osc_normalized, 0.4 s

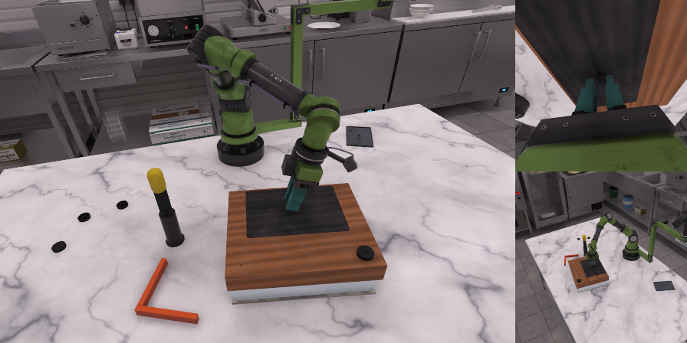R 437 48 125, -5 -26 -96, 98 -18 0, 21. Camera 941 -127 592, -80 16 -58, 23 97 -5

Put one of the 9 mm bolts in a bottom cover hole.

[-0.256, 0.258, 0.098, 0.013, 0.002, 0.255, 0.81]
